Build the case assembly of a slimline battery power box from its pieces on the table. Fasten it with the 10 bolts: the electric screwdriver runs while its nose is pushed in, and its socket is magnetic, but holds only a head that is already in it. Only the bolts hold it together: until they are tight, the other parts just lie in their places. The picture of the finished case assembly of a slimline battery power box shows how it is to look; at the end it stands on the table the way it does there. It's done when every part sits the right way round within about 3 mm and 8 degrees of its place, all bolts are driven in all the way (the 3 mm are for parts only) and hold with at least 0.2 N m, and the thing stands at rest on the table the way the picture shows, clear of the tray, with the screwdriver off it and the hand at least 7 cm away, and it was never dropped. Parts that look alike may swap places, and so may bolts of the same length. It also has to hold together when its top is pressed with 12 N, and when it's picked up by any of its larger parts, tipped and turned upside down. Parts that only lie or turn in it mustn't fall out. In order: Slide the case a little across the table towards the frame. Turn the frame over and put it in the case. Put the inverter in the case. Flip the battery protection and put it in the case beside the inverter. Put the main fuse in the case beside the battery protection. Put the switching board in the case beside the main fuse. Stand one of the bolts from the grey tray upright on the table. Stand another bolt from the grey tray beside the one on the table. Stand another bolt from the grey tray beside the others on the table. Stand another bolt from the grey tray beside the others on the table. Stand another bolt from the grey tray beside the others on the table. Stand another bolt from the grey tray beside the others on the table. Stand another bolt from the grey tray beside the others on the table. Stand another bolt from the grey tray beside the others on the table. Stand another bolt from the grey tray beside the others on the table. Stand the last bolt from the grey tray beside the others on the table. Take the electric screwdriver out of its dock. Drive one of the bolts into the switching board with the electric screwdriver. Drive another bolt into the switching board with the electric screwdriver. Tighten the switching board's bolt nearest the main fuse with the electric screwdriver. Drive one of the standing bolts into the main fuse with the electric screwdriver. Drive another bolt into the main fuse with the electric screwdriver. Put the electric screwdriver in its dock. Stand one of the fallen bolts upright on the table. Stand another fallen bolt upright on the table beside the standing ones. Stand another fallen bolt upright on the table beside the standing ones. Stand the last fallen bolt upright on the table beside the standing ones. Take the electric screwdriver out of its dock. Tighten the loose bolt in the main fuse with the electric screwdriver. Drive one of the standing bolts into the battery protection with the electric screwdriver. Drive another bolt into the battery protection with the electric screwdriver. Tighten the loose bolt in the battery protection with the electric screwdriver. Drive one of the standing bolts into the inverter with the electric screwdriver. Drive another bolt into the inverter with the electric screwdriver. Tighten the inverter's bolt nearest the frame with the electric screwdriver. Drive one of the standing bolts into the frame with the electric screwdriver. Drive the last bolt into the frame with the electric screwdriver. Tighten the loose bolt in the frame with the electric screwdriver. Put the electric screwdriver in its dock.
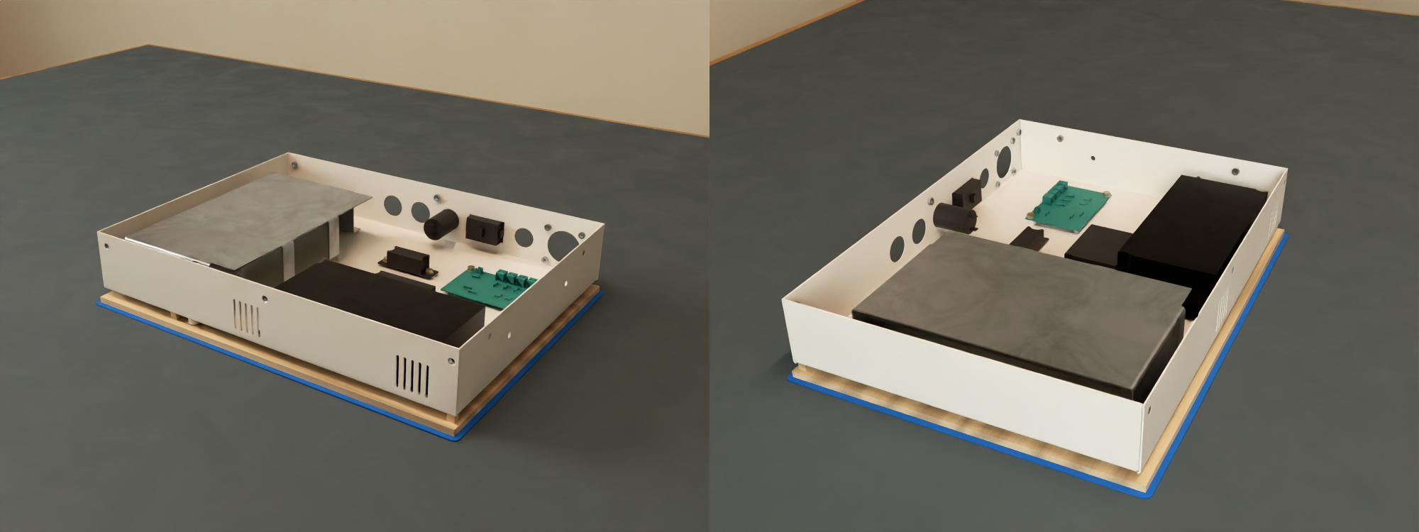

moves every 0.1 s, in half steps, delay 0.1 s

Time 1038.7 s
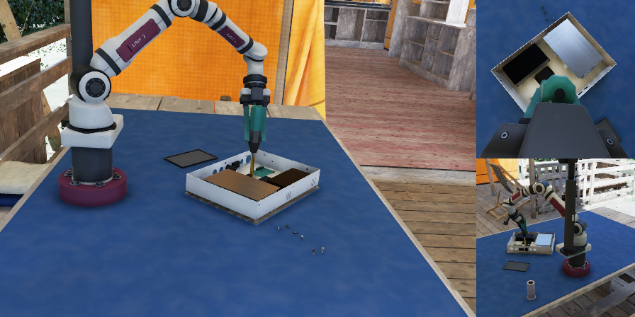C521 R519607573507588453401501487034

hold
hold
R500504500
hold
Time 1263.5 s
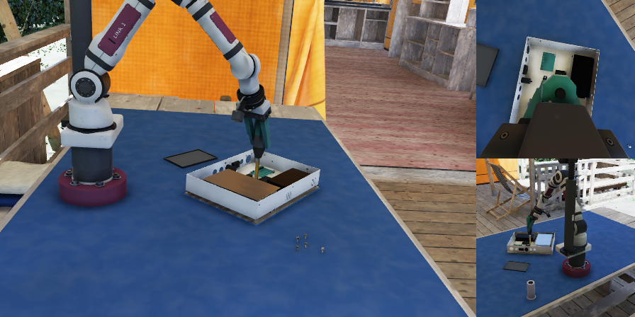C521 R524606564524589538584500446034

hold
hold
R500500500
R500496500
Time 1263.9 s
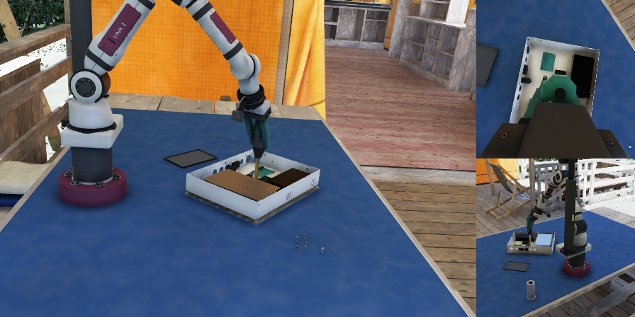C521 R524606564524589538584500446034

hold
hold
hold
hold
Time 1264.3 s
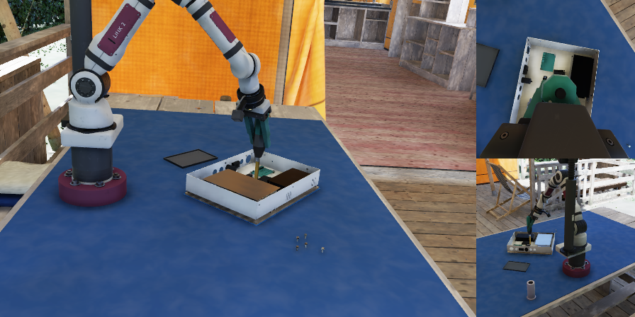C521 R524606564524589538584500446034

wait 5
R500502500
R500504500
R500506500
hold
R500504500
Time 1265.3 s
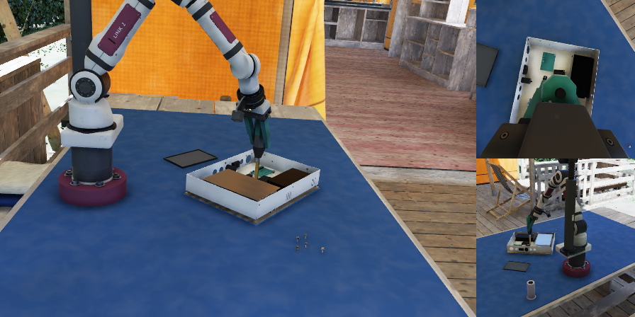C521 R524606564524589538584500446034

hold
R500504500
hold
R498504501
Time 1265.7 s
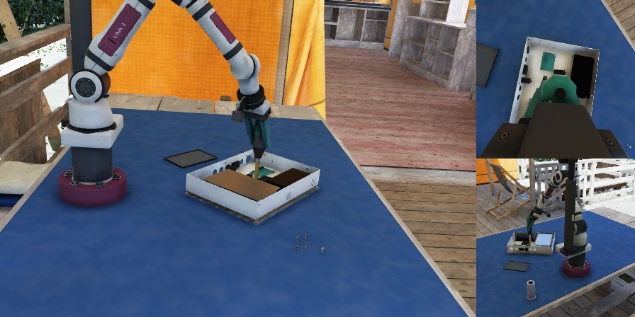C521 R524606564524589538584500446034

hold
hold
hold
hold
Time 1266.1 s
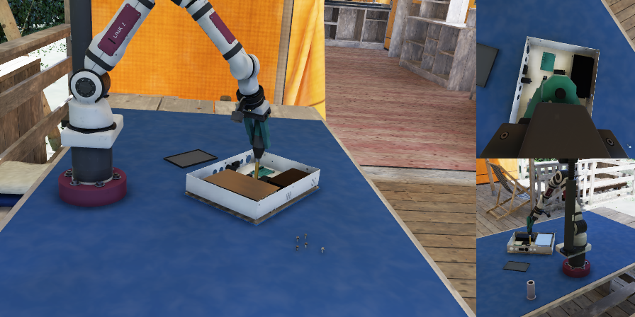C521 R524606564524589538584500446034

hold
hold
hold
hold
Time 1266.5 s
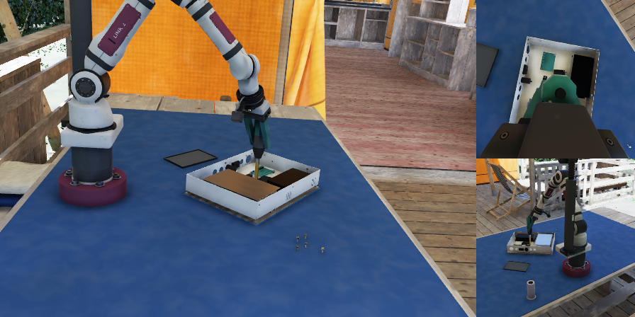C521 R524606564524589538584500446034

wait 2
R500502500
R500500500
R498498501
R498496501
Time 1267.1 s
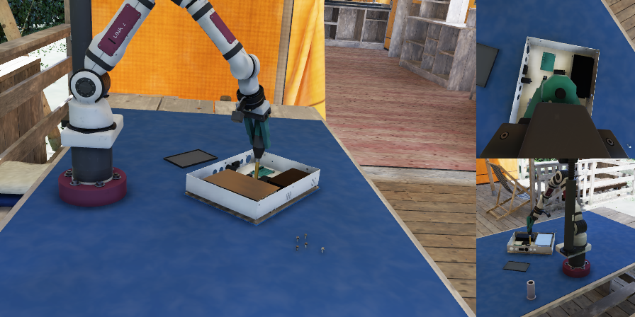C521 R524606564524589538584500446034

R500496500
R500494500
R500490500
R500486500
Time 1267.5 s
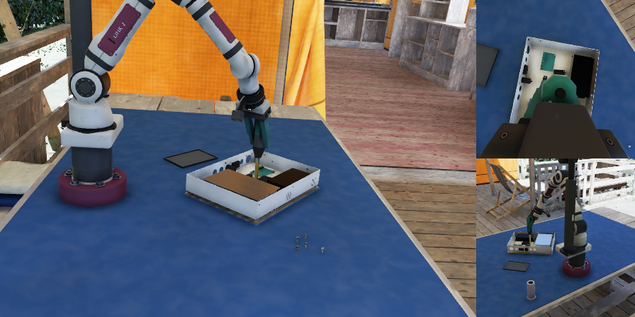C521 R524606564524589538584500446034

R499484498
R502484499
R502486499
R500488500
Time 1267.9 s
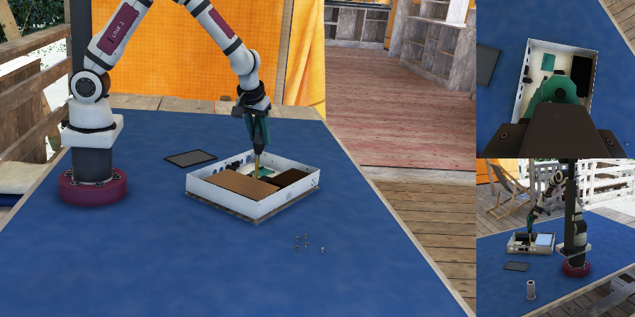C521 R524603564524589538584500446034

R500490500
R500492500
R500496500
hold
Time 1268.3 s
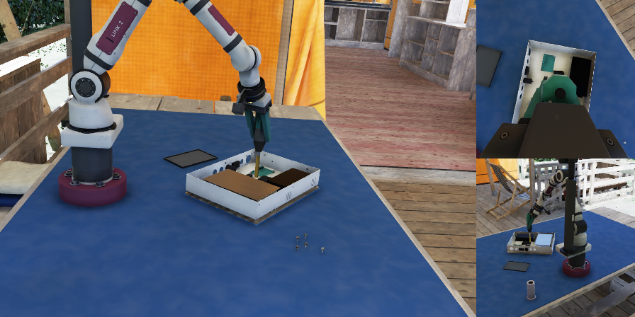C521 R524601564524589538584500446034

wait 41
R500496500
R500492500
R503478496500502500500
R511460490500506500500
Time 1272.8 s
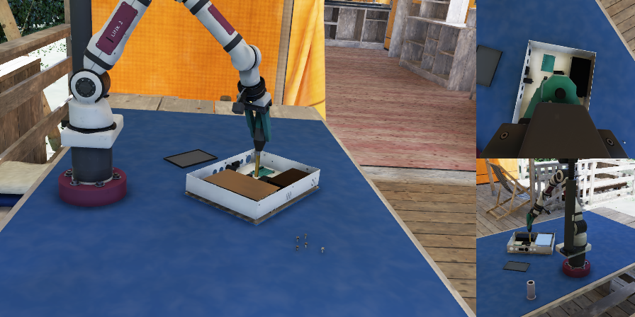C521 R525601564524589538584500446034

R526448473500516500500
R546446449498528501500
R558454429498538501500
R564466419500542500500
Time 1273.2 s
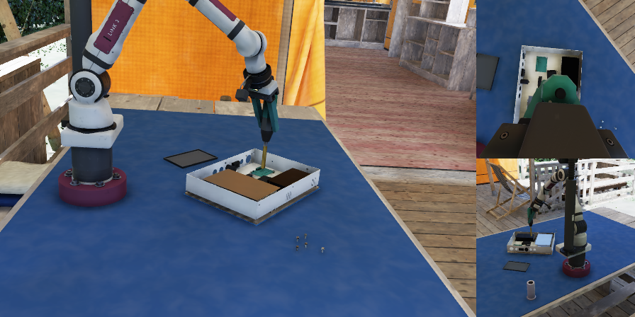C521 R530591558528590534577500436034

R563478413500542500500
R560488408499544498500
R556496403499544498500
R549500400499542498500
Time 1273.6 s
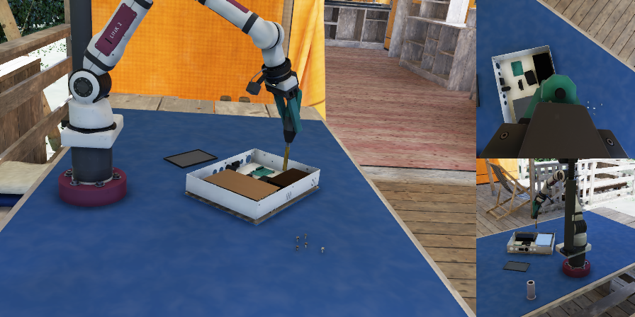C521 R543586539536590524553501415034

R543504396499542498500
R540510396499542498500
R536516396498540496500
R527520396498538496500
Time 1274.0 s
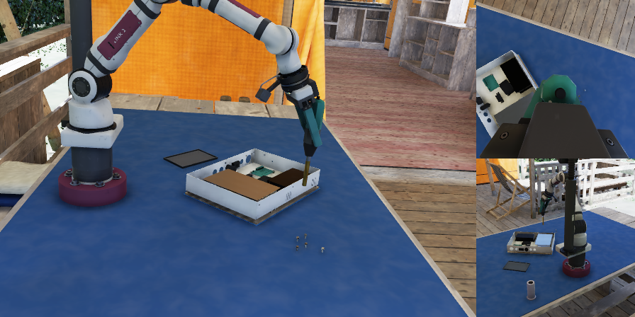C521 R554588514542590510520501402034

R521526394498538496500
R520532395499536498500
R515540408499532498500
R511548426498526496500
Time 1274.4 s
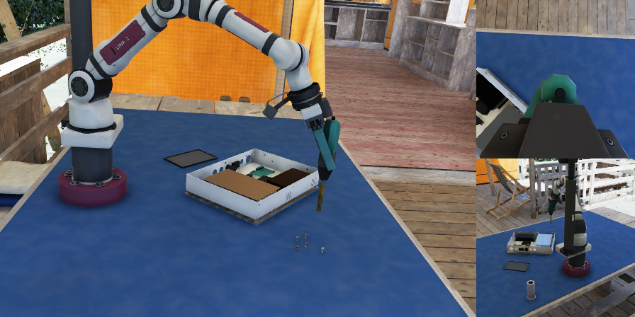C521 R558593494544590499496501400034

R508546451498516496500
R504538478499508498500
R501526493
hold
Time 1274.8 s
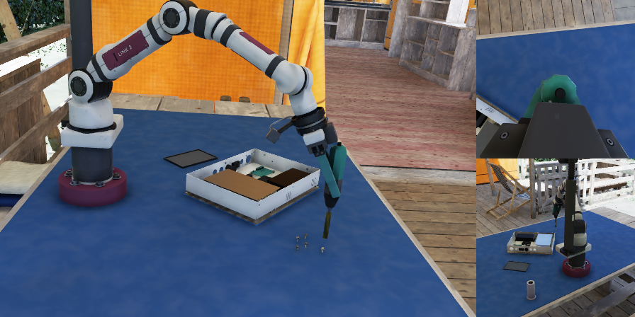C521 R560603483545589493483501401034

hold
R500498500
hold
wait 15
R497508499
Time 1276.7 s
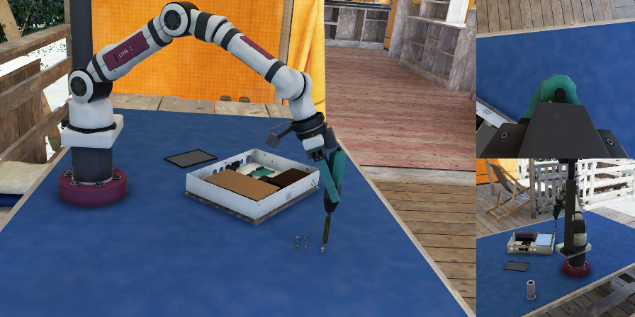C521 R560605483545589492483500402034

R497518499
R497514499
hold
hold
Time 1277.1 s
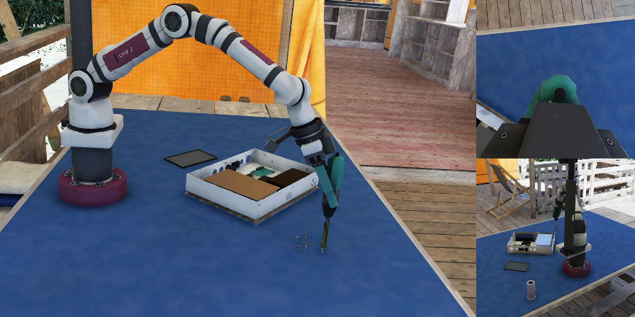C521 R559608483545589492483500402034

R500498500
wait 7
R500500500
R500504500
hold
hold
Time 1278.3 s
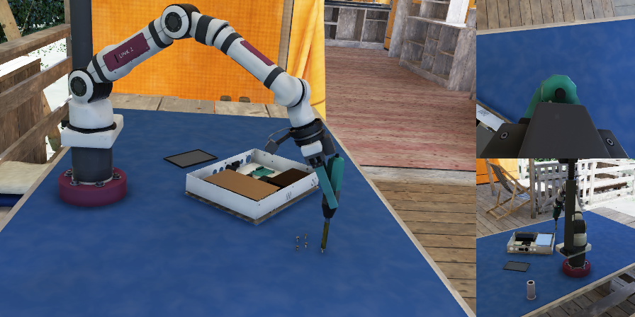C521 R559608483545589492483500401034

hold
hold
hold
hold
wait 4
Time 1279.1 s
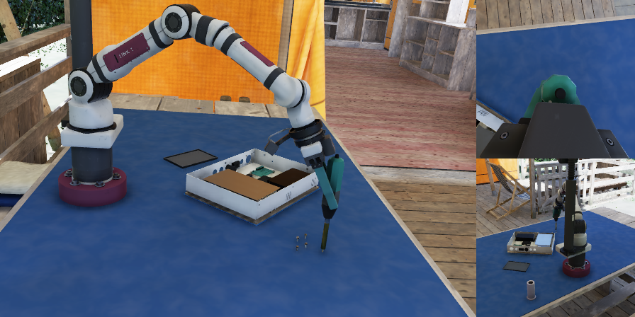C521 R559608483545589492483500401034

hold
R498500501
hold
R500498500
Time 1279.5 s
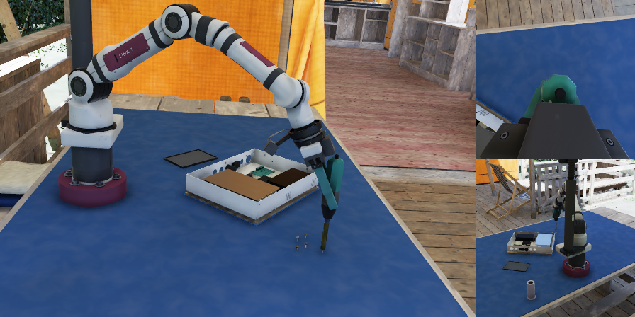C521 R559609483545589492483500401034

hold
hold
hold
hold
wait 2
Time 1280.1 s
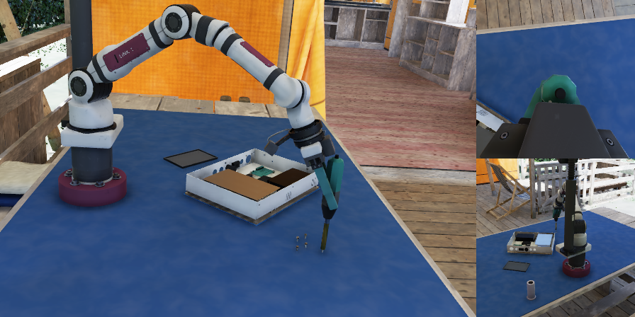C521 R559609483545589492483500401034

hold
hold
hold
hold
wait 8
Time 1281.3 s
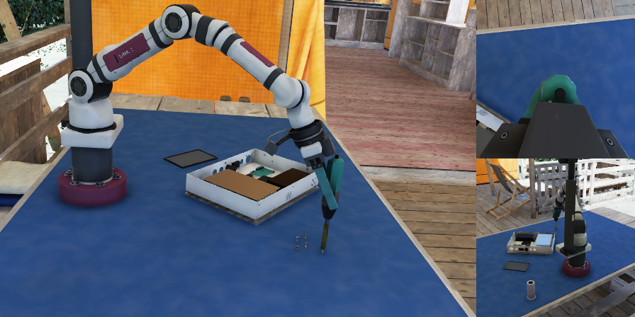C521 R559609483545589492483500401034

hold
hold
hold
hold
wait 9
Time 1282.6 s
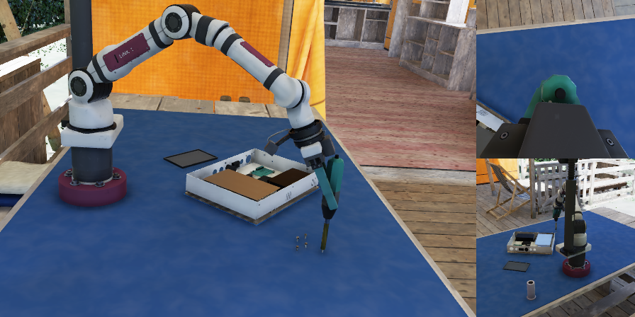C521 R559609483545589492483500401034

hold
hold
hold
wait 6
R500494500
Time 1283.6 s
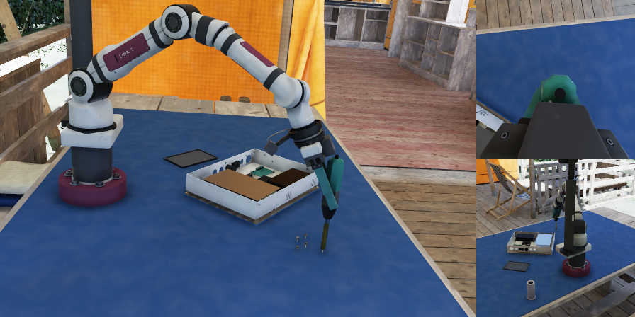C521 R559609483545589492483500401034

R500488500
R500484500
R500480500
R501468506
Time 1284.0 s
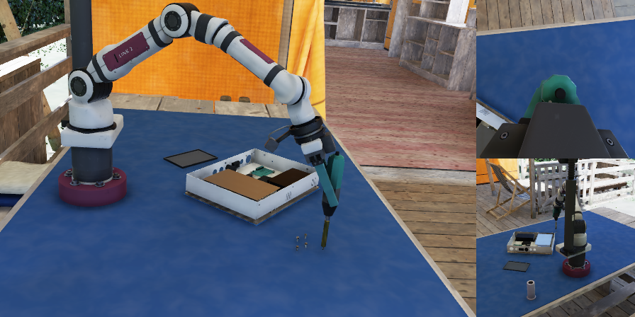C521 R559606483545589492483500401034

R502454517
R505446540501502502500
R508446563
R507452582501504502500
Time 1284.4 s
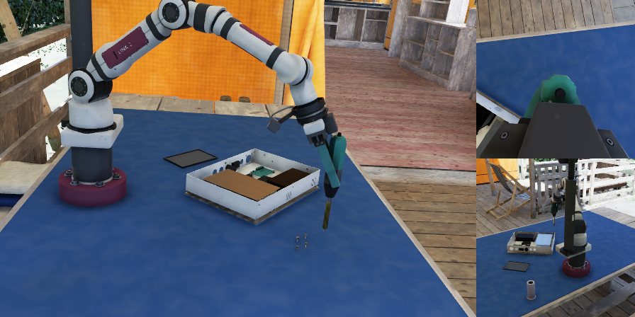C521 R560595491544589492482500402034

R502460594501504502500
R497470598501504502500
R494478600502504504500
R491484599
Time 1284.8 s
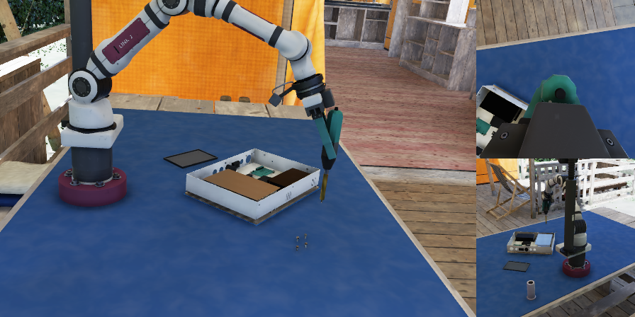C521 R560589509543590490478500402034

R486488598501504502500
R481492598
R478492600500504500500
R472496598500504500500
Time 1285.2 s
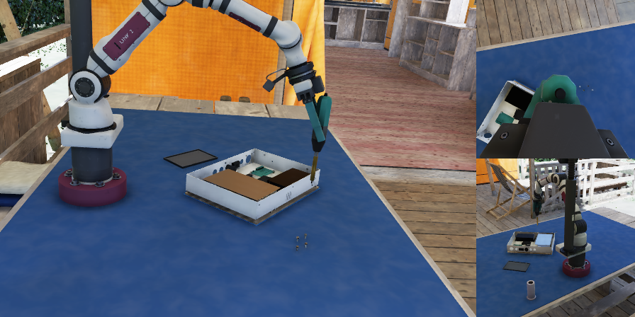C521 R557587530542590488475499403034

R468500594500504500500
R461506590502504499500
R457512590502504499500
R456522588500504500500
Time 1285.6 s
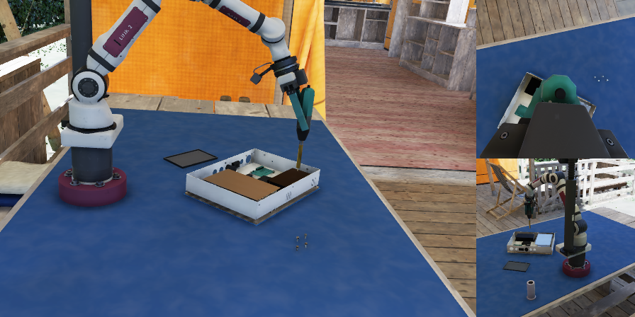C521 R550587551544589486472499404034

R455534587500504500500
R463544567502502499500
R475552542502500499500
R486546521
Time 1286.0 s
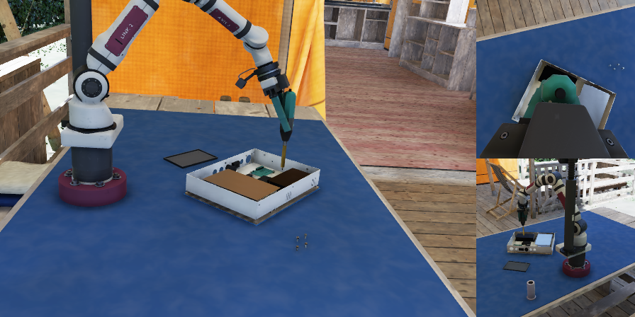C521 R542595567545588485470499405034

R495532507
R498516501
hold
hold
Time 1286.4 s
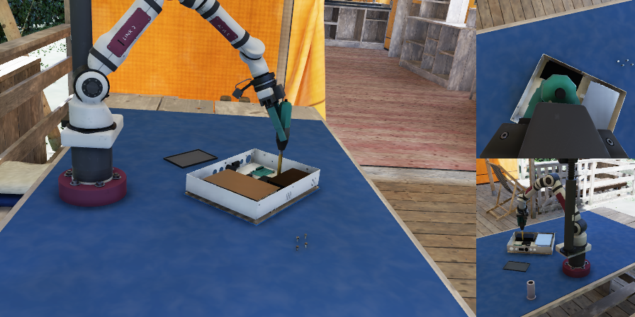C521 R540602568544588486470500405034

hold
hold
hold
hold
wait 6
